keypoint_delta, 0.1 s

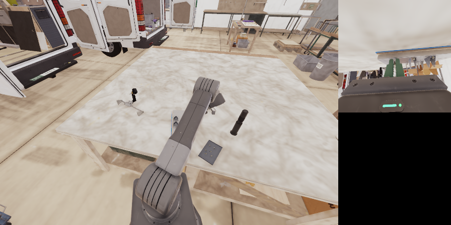R 174 695 736, -79 61 4, -5 0 -100, 6. Base. Camera 736, 0 68 73, 100 0 0

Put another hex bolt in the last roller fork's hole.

R497506500499499495499499504 B500500500
